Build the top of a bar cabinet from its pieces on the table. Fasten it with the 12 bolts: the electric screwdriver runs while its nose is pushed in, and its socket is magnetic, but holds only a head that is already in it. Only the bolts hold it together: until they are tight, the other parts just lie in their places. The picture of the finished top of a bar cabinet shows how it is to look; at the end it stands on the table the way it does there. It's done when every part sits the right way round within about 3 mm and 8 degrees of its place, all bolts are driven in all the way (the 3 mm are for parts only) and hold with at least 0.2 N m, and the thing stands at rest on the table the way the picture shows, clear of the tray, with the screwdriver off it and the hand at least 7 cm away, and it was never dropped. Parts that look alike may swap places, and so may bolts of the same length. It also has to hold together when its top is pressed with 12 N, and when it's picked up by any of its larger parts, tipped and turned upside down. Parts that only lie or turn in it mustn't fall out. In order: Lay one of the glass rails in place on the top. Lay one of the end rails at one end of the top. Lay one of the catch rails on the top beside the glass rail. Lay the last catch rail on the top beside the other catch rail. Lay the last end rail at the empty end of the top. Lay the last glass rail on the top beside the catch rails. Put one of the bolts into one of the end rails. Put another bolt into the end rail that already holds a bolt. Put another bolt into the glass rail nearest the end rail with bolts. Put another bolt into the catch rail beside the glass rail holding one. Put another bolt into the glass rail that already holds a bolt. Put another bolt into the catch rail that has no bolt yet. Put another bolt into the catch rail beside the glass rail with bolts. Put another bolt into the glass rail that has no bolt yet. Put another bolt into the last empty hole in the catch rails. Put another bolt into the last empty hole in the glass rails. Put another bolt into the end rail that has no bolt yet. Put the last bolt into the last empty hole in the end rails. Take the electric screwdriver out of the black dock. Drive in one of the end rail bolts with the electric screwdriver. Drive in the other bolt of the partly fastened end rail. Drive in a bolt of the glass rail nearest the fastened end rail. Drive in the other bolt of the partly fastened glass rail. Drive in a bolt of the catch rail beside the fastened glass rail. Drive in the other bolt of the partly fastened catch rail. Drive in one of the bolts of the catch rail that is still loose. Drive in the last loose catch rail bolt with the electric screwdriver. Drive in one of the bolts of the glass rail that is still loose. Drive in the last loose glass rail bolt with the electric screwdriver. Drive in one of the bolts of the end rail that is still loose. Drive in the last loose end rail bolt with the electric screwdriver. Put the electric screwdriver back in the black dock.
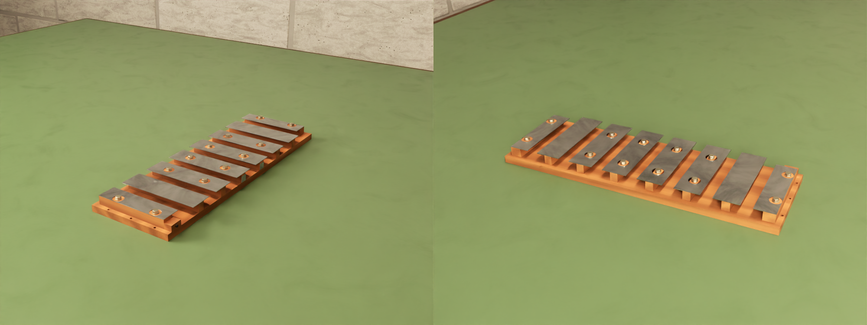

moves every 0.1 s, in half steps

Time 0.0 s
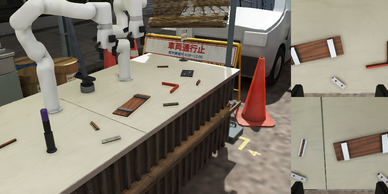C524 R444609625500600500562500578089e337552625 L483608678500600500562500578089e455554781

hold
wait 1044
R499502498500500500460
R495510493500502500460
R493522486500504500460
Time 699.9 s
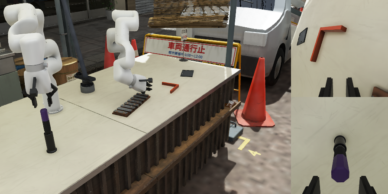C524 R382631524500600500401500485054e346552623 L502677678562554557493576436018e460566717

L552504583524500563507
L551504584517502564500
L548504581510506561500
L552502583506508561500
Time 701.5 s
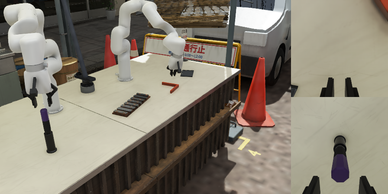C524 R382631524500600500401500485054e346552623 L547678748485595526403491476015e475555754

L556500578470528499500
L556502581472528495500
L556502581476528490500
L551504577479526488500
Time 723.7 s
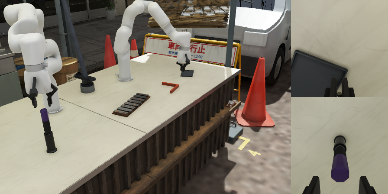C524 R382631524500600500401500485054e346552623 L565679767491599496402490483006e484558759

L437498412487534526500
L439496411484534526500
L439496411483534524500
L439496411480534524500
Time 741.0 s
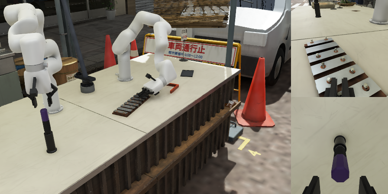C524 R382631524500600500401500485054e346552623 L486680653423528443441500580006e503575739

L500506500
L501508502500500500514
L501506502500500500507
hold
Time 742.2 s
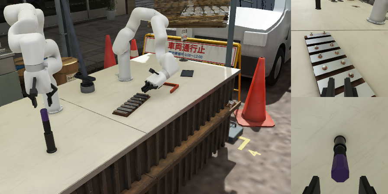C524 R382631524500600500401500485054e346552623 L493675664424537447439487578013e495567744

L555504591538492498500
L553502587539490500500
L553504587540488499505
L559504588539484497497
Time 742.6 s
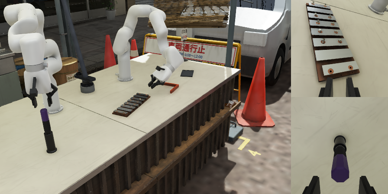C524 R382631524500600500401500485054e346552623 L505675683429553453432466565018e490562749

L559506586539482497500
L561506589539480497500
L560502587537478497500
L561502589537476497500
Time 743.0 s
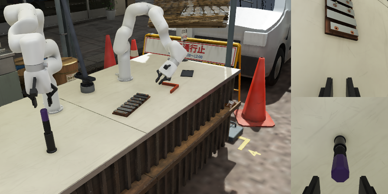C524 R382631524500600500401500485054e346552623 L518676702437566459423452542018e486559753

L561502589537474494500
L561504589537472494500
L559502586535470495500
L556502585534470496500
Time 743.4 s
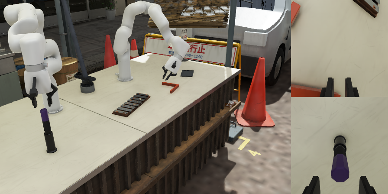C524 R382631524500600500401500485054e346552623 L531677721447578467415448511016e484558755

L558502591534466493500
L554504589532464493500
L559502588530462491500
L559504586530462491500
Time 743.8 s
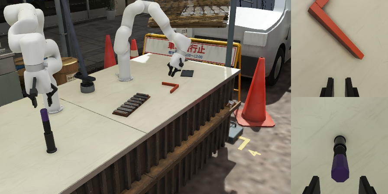C524 R382631524500600500401500485054e346552623 L543677741459587473415453476016e484558758

L559504586529460492500
L556504585528458491500
L561502589526456489500
L561500584524456489500
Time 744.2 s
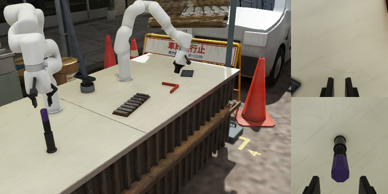C524 R382631524500600500401500485054e346552623 L556678759472594481425467442016e486559760

L558500584524456489500
L556500585523456487500
L555500586520454486500
L559500588519452485500
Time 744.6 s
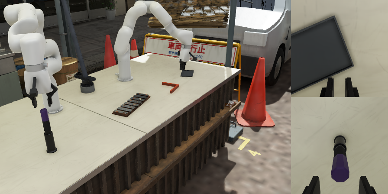C524 R382631524500600500401500485054e346552623 L568678778486599490448484416016e490561761

L556502585519454485500
L551508577517458486500
L539520560511466488500
L526532538506478491500
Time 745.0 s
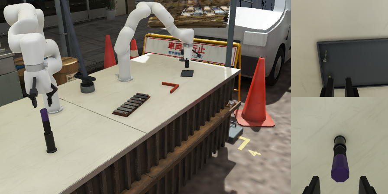C524 R382631524500600500401500485054e346552623 L579680794498600498475498403016e496565762

L512532518504490495500
L503522505
L500512500
hold
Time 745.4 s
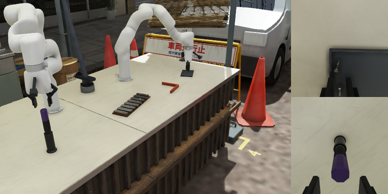C524 R382631524500600500401500485054e346552623 L581685797500600500480500402016e499567762

hold
hold
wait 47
L500502500
L496506498500498500500
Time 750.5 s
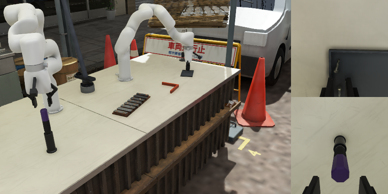C524 R382631524500600500401500485054e346552623 L581685797500600500480500402016e499567762

L495512496
L496512498
L497508499500500500495
L497504499
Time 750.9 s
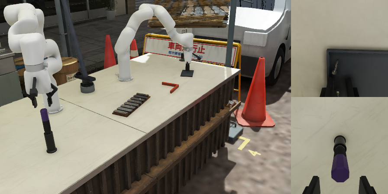C524 R382631524500600500401500485054e346552623 L580687796500600500480500402016e499567762

L499502496
L500502493500500500505
L499500491
L497500492
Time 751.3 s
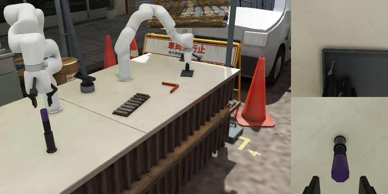C524 R382631524500600500401500485054e346552623 L579687795500600500480500402011e499567762

hold
L498500497
L501500497
L501498497
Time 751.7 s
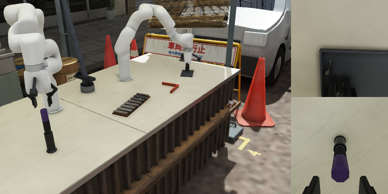C524 R382631524500600500401500485054e346552623 L579687794500600500480500402011e499567761

L500496500500502500505
L500494500500508500500
L500496500500518500500
L499496498500530500500
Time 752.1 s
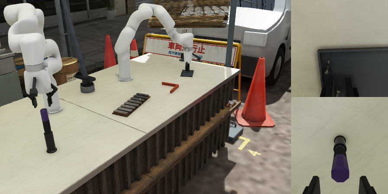C524 R382631524500600500401500485054e346552623 L579686794500600500471500404016e498567762

L496496501500540500500
L496498501500534500500
L497500499500522500500
L501500497500512500500
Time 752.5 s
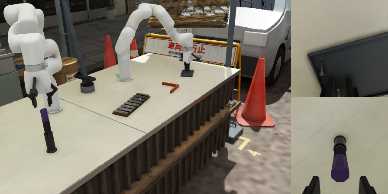C524 R382631524500600500401500485054e346552623 L579686794500600500451500413016e497566763

L501498502500504500500
hold
hold
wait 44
L500502500500498500496
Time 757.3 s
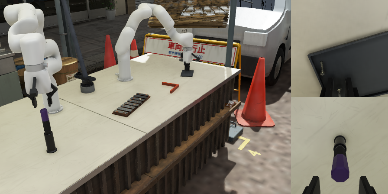C524 R382631524500600500401500485054e346552623 L579686794500600500450500413016e497566763

L500508500500494500500
L500512500500492500500
L500510500500496500506
L503506501500500500515
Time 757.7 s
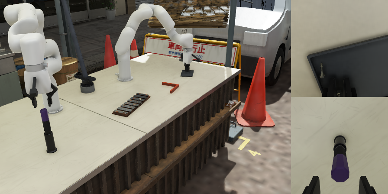C524 R382631524500600500401500485054e346552623 L579688794500600500453500412011e498567763

L501506502500500500500
L500506500
hold
L500502500500500500483
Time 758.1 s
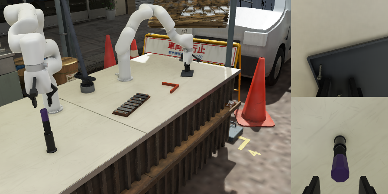C524 R382631524500600500401500485054e346552623 L579688794500600500454500411026e499567763

hold
hold
hold
hold
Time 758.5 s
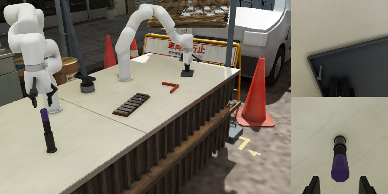C524 R382631524500600500401500485054e346552623 L579688794500600500454500411007e499567763

hold
hold
hold
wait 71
L500498500
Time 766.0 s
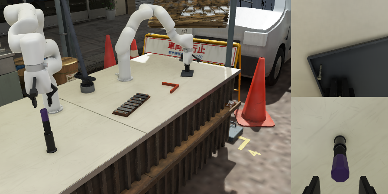C524 R382631524500600500401500485054e346552623 L579688794500600500454500411006e499567763

L499478498
L497458495498502501500
L487452485496512505500
L468468468492522513500
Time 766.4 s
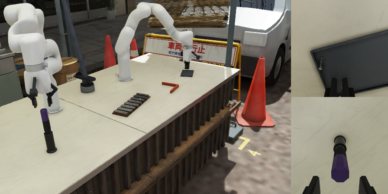C524 R382631524500600500401500485054e346552623 L578681793499600499450498413006e495564763

L453482443488534521500
L443490428483544524500
L433496417479550526500
L432496418477550526500
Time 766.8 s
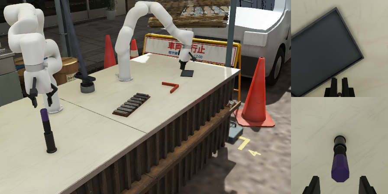C524 R382631524500600500401500485054e346552623 L566679779481598491428480433006e490561762

L432498416474550525500
L431498414473550524500
L430494412470548523500
L428494409467548523500
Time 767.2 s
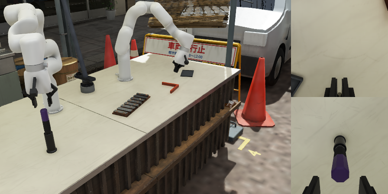C524 R382631524500600500401500485054e346552623 L551678760460590483415456469006e489560761

L430496412468544520500
L429498411465544519500
L431496414464542518500
L430494412463540516500
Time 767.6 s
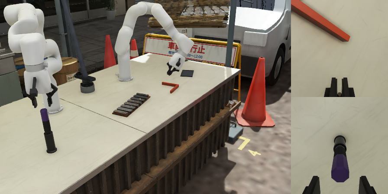C524 R382631524500600500401500485054e346552623 L536677742442578478419442509006e489561759

L431494411461536514500
L434496415460534513500
L429498415459532514500
L428496413457530512500
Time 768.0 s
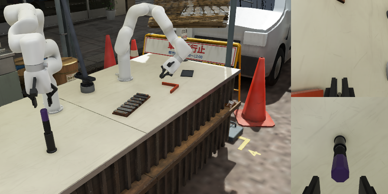C524 R382631524500600500401500485054e346552623 L521676723428565474432443547006e491562756

L430494417456528511500
L429494415456526511500
L433496417458522510500
L436500418457520508500
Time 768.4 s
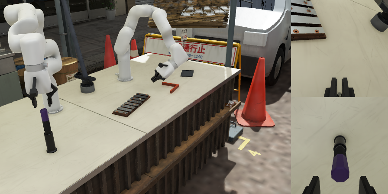C524 R382631524500600500401500485054e346552623 L506675705418550472448458575006e493564753

L435500416454518507500
L434500419456514506500
L435496421457512505500
L441494424460508506500
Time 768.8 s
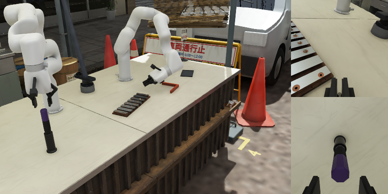C524 R382631524500600500401500485054e346552623 L492675687412536468461484590006e498567750

L455506441469506504500
L469520458477502501500
L484522477488500501500
L494520492496500501500
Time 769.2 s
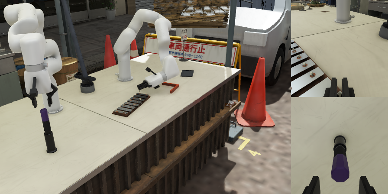C524 R382631524500600500401500485054e346552623 L484677678410527466464499593006e502572747

hold
L501504502
hold
hold
hold
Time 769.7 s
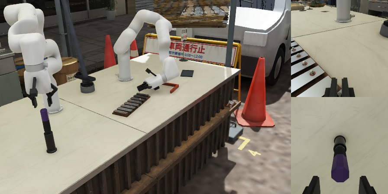C524 R382631524500600500401500485054e346552623 L484679677410527465464500593006e504573746

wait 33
L500502500
hold
L500502500
L502502499
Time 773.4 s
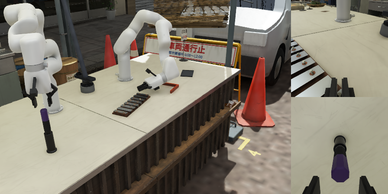C524 R382631524500600500401500485054e346552623 L484679677410527465464500593006e504573746

hold
L500502500
hold
L500502500
hold
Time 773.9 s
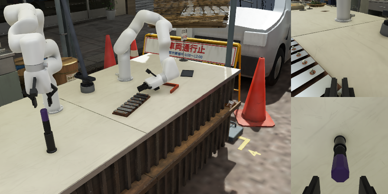C524 R382631524500600500401500485054e346552623 L484679677410527465464500593006e504574746

L500502500
L500502500
L500502500
L502502499
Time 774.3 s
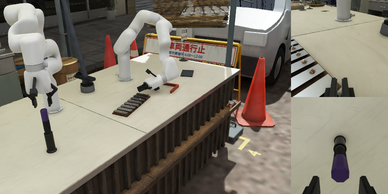C524 R382631524500600500401500485054e346552623 L484680677410527465464500593006e504574746

L502502499
hold
hold
L500504500
hold
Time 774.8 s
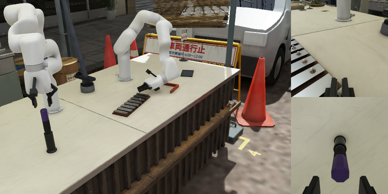C524 R382631524500600500401500485054e346552623 L484680677410527465464500593006e505574746

L500502500
hold
Le507502517
hold
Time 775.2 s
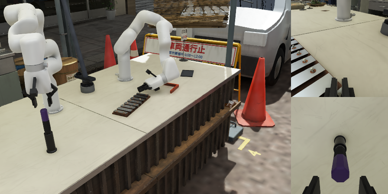C524 R382631524500600500401500485054e346552623 L484680677410527465464500593006e505575747

hold
hold
hold
hold
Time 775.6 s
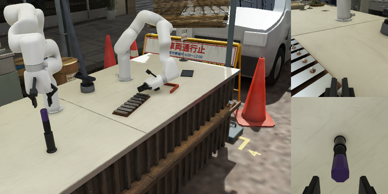C524 R382631524500600500401500485054e346552623 L484680677410527465464500593006e506575748

hold
hold
hold
hold
